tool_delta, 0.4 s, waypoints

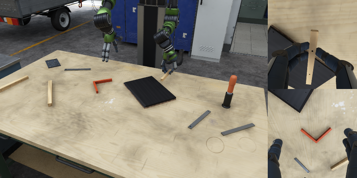R -140 527 1241, 0 100 1, -40 1 -92, 126, tips 0 -75 146, 12 74 147, -12 74 147. L 225 667 1282, -2 100 1, 87 2 -49, 9, tips 0 13 145, 12 -13 146, -12 -13 146. Base. Camera 764, 0 53 85, 100 0 0

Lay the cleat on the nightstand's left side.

R500500500500500500500 L459376491502500560491t500491497i500509496m500509496
